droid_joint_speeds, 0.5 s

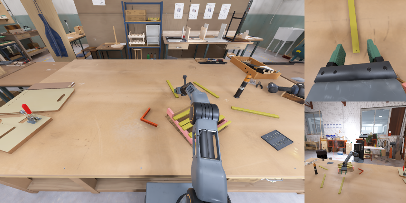R joints 8 58 54 42 23 128, 811 -58 844, 78 15 -61, 20 -98 2, 60. Torso joints 345. Base. Camera 25 167 1383, 76 1 -65, 1 -100 0

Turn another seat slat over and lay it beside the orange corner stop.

[0.00, 0.03, -0.04, 0.00, -0.01, 0.04, 0.36, 0.000, 0.000, 0.000, 0.000]
